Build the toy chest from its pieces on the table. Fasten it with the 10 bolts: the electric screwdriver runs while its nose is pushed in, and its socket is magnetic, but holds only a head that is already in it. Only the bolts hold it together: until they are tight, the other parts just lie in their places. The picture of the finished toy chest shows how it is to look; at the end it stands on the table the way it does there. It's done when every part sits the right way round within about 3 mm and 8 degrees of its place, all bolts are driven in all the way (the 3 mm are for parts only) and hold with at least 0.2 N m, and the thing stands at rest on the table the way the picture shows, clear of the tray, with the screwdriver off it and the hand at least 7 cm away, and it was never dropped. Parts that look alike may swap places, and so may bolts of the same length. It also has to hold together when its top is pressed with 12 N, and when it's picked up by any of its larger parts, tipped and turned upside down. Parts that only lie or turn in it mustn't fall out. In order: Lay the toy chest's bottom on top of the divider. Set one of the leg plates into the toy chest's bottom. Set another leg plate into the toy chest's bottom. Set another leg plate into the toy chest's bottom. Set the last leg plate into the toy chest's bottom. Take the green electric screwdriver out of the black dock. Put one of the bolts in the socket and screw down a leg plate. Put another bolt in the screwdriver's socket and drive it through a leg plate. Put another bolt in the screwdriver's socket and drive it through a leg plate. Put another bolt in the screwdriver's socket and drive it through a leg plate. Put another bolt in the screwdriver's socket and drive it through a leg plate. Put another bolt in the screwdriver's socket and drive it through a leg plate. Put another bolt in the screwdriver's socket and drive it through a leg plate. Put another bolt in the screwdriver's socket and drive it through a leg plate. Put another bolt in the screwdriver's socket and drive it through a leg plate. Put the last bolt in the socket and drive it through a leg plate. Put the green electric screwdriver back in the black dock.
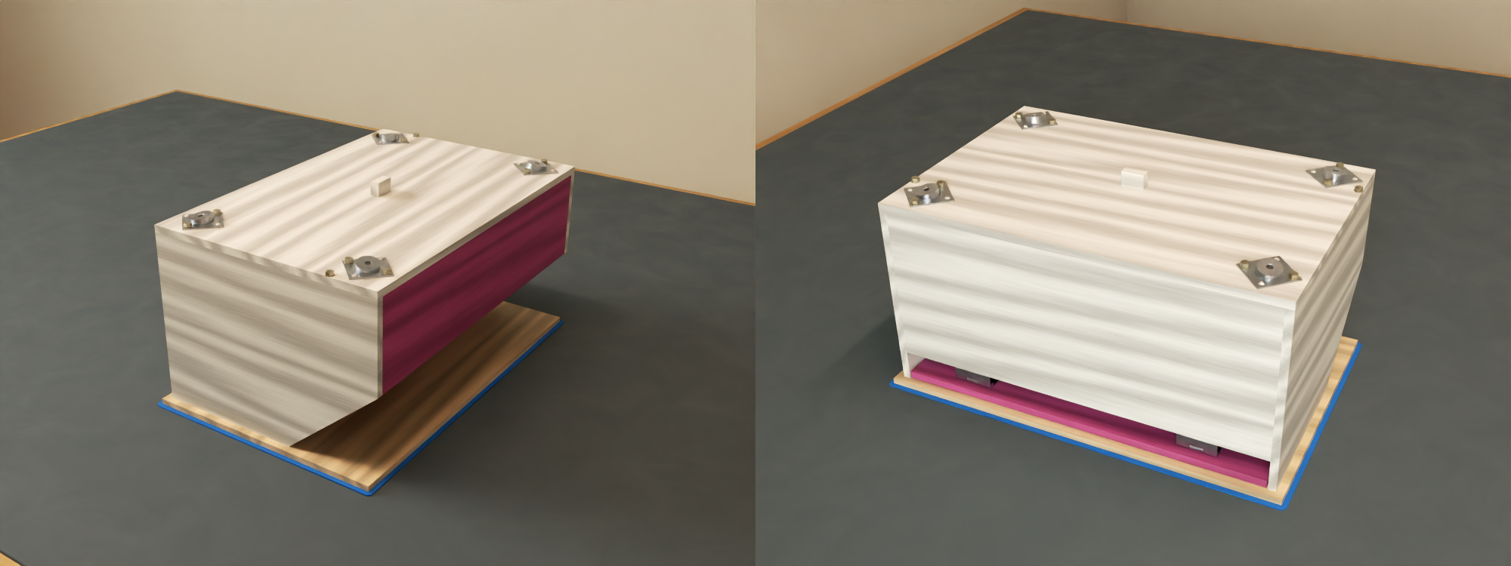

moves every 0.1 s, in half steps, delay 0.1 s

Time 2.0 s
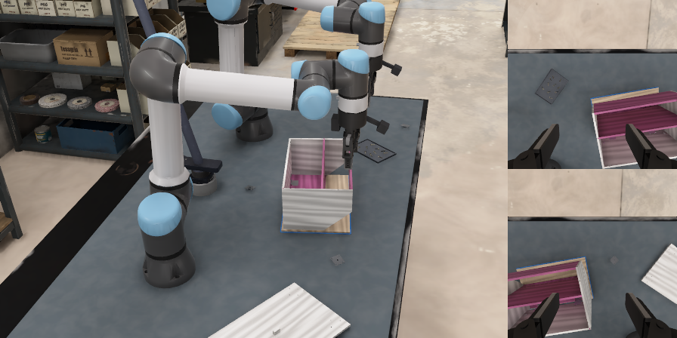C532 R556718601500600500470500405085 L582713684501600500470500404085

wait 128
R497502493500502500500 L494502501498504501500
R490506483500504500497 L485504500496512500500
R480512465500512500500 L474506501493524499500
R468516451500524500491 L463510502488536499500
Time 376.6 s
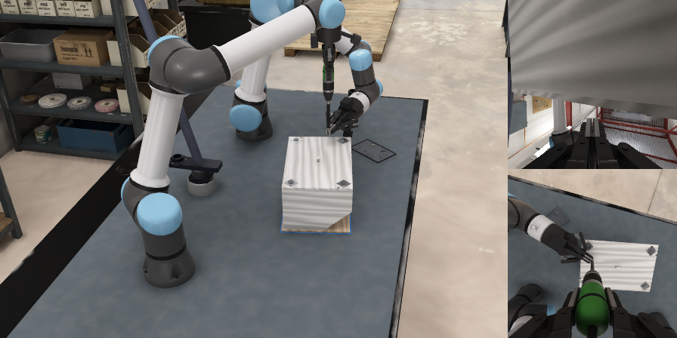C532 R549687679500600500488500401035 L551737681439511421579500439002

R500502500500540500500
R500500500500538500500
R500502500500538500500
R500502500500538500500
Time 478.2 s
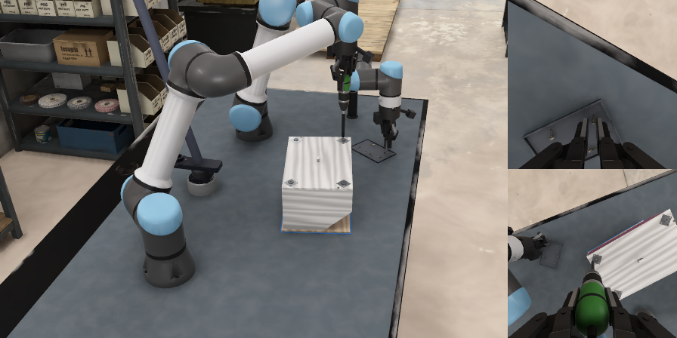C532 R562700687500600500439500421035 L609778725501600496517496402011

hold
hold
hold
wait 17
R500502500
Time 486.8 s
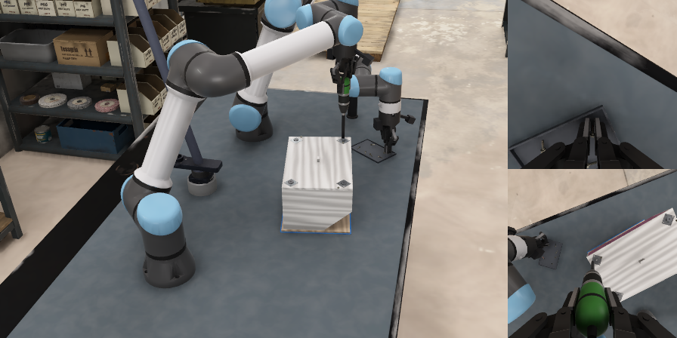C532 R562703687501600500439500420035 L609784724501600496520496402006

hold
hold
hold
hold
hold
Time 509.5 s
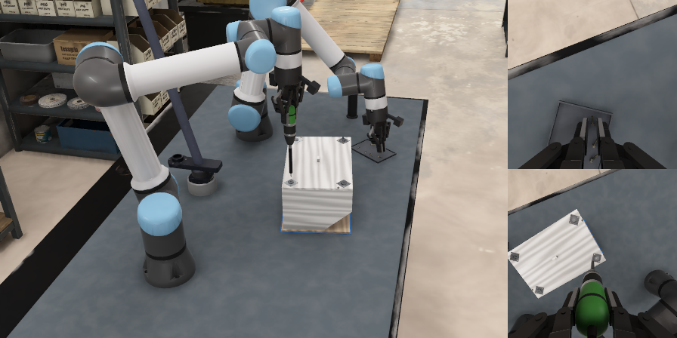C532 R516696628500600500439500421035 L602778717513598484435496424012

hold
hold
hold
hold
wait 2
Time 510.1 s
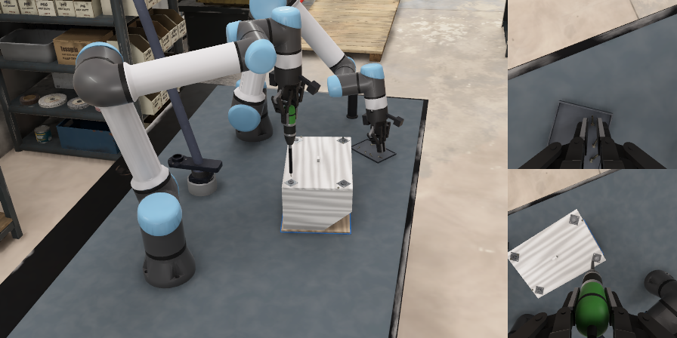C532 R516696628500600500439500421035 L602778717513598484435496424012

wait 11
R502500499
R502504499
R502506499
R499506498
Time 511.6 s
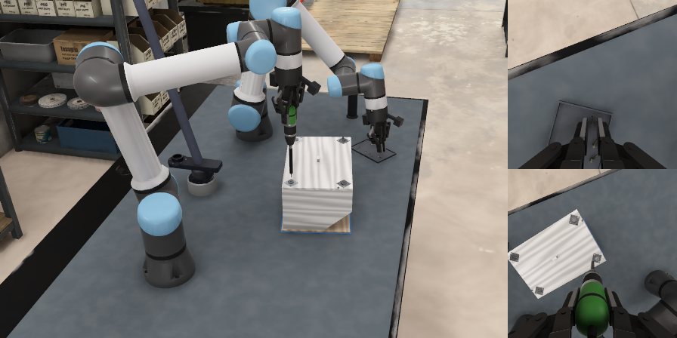C532 R516697628500600500439500421035 L602778717513598484435496424012

R499504498
R500504500
R500504500
R500504500
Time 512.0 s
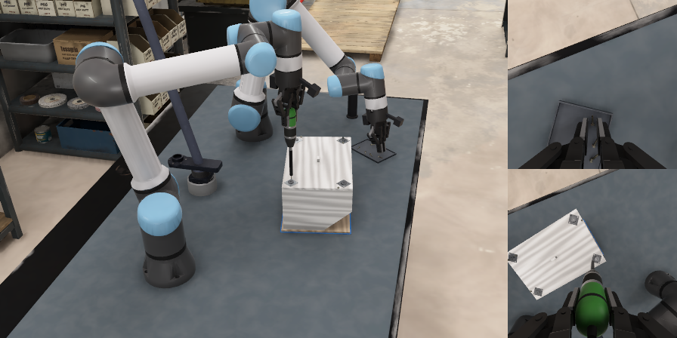C532 R516698627500600500439500421035 L602778717513598484435496424012

R500502500
R500502500
R500504500
R500504500
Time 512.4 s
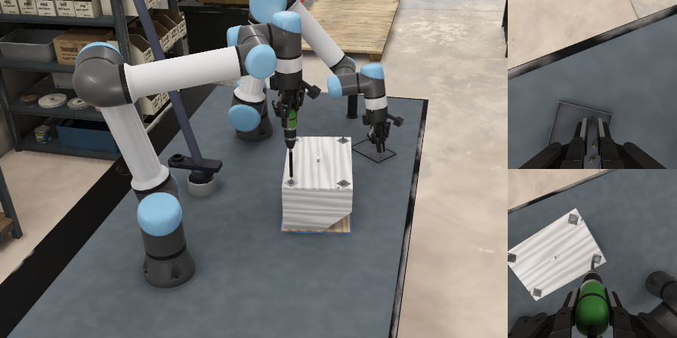C532 R516699627500600500439500421035 L602778717513598484435496424012

R498504501
R498504501
R500502500
R500502500
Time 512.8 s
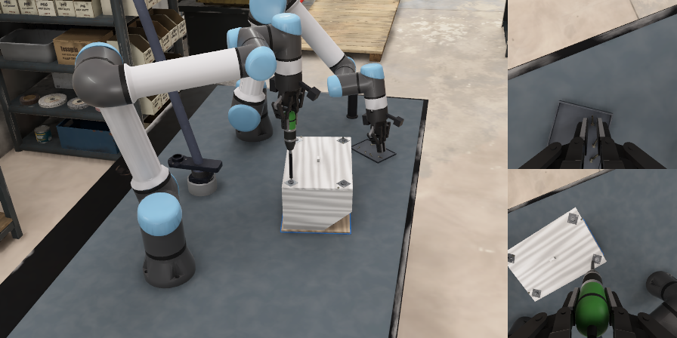C532 R516700627500600500439500421035 L602778717513598484435496424012

R500498500
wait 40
R500500500
R500504500
R500508500
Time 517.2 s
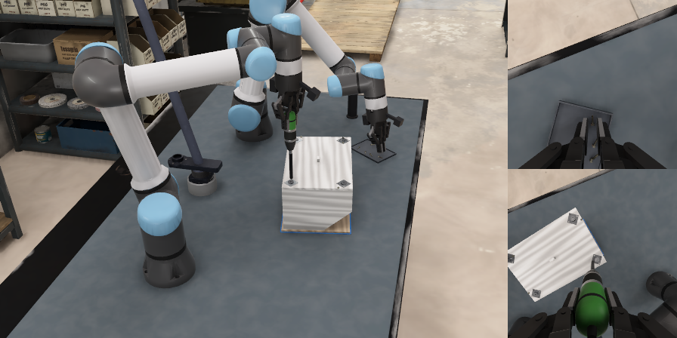C532 R516700627500600500439500421035 L602778717513598484435496424012

R500510500
R500508500
R500508500
hold
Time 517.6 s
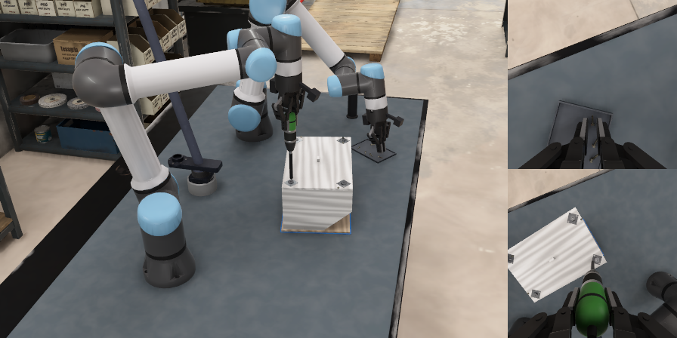C532 R516701627500600500439500421035 L602778717513598484435496424012

hold
hold
hold
hold
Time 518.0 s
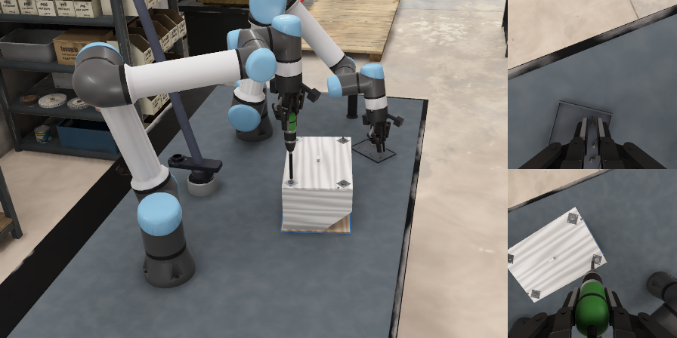C532 R516701627500600500439500421035 L602778717513598484435496424012

hold
R500508500
hold
R500508500
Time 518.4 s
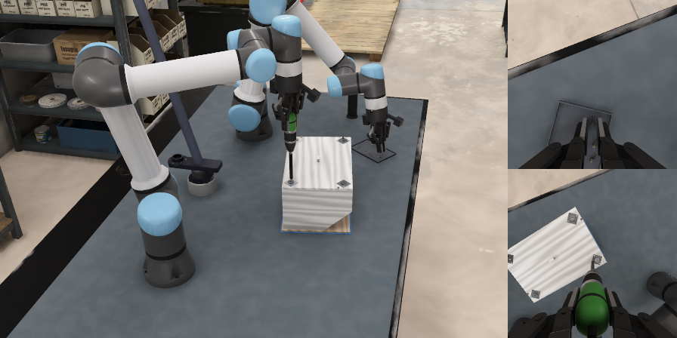C532 R516702627500600500439500421035 L602778717513598484435496424012

R500508500 L501504497
R500510500 L501510497500498500500
L503516496
L504520494500498500500
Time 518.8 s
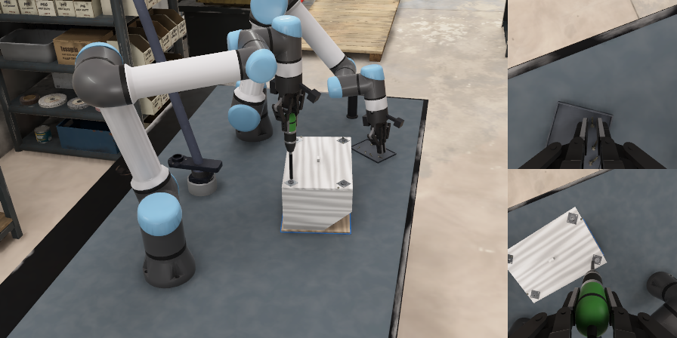C532 R516702627500600500439500421035 L602780716513598484436496423012

L502520495
L503514497
L502508499
R500508500 L501506502
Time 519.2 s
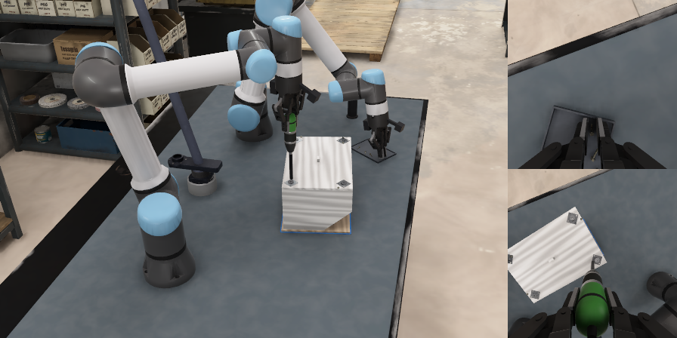C532 R516702627500600500439500421035 L602783715513598484437496423012

R500510500
hold
L500500500500500500496
hold
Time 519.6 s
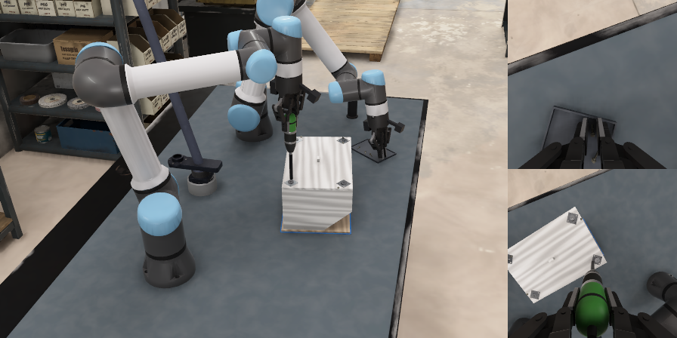C532 R516702627500600500439500421035 L603783716513598484437496423011

hold
hold
hold
hold
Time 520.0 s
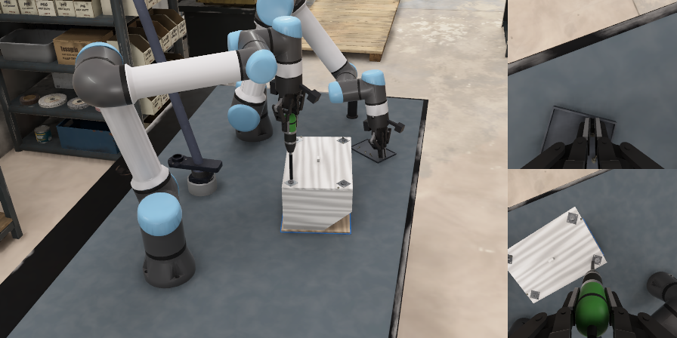C532 R516702627500600500439500421035 L603783716513598484437496423006

hold
hold
R500508500
hold
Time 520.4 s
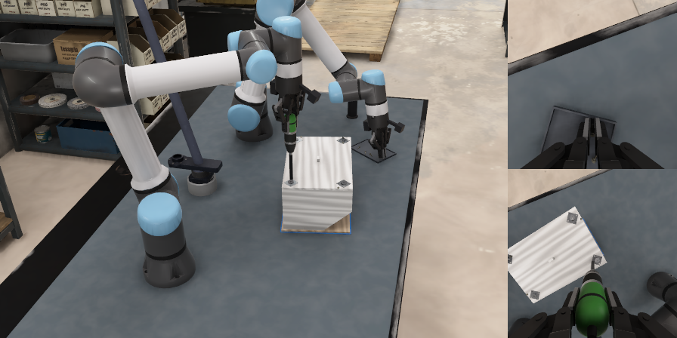C532 R516702627500600500439500421035 L603783716513598484437496423006

R500508500
hold
L500500500500500500504
R500510500
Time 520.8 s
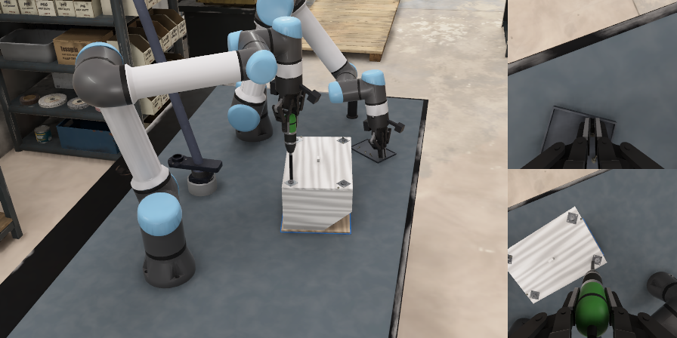C532 R516703627500600500439500421035 L603783716513598484437496423007

hold
hold
hold
L500498500
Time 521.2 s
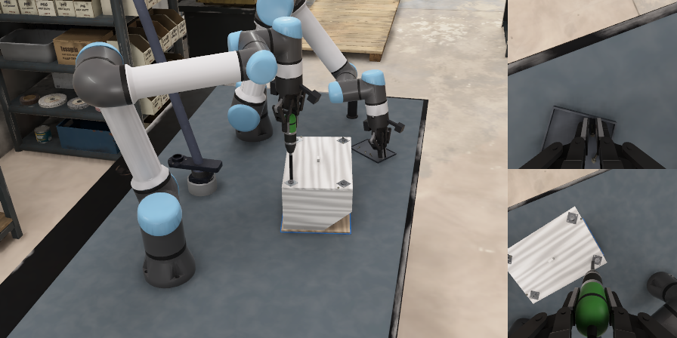C532 R516703627500600500439500421035 L603783716513598484437496423010

L500494500
L500482500
L500474500
L501474502
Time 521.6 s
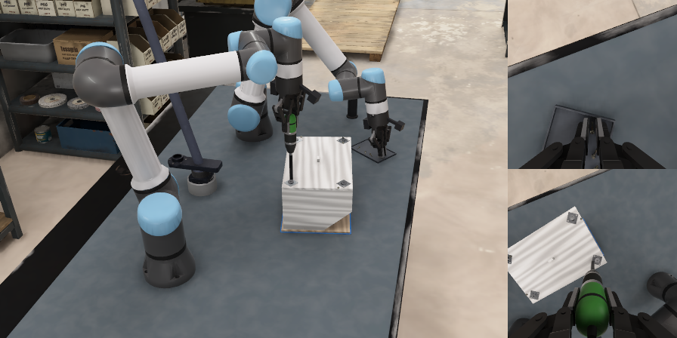C532 R516703627500600500439500421035 L602780716513598484437496423010

L501482502
L500492500
hold
hold
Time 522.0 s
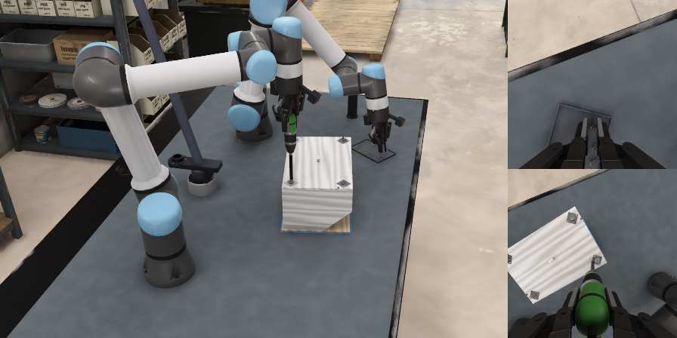C532 R516703627500600500439500421035 L603778716513598484437496423010

hold
hold
hold
hold
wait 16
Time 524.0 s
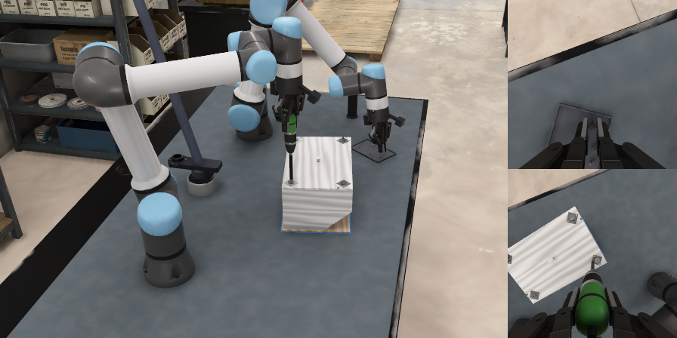C532 R516703627500600500439500421035 L603778716513598484437496423010

hold
hold
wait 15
L498504501500498500500
L498512501500496500505
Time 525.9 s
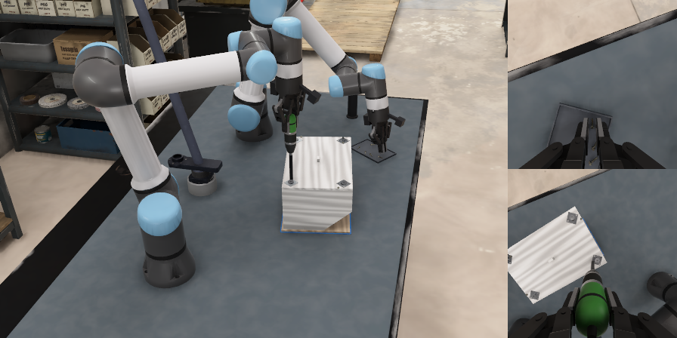C532 R516703627500600500439500421035 L603778716513598484437496423010

L500518500500496500500
L500522500499496498500
L500520500500496500497
L501514497500498500500
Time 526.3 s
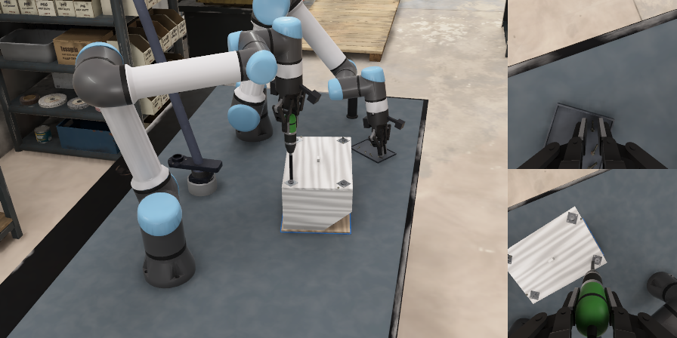C532 R516703627500600500439500421035 L602782716514598484439496421015

L501508497
L501506497
hold
hold
